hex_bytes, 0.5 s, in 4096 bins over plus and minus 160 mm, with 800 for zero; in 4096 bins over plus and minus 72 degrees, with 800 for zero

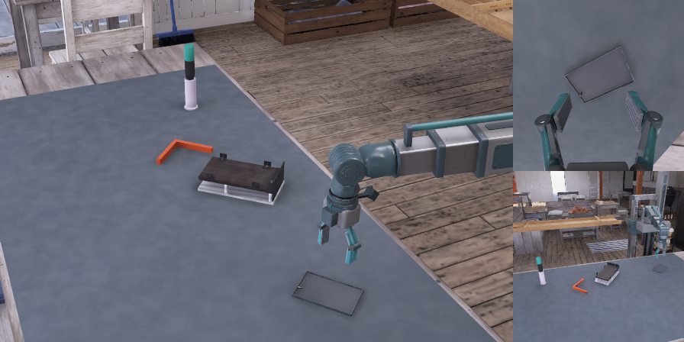R 204 973 1206, -1 100 -1, 63 0 -78, 76. Base. Camera 1097, 1 54 84, 100 -2 0

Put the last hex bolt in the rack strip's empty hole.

6786EEA188077FFBEE9BA800800800
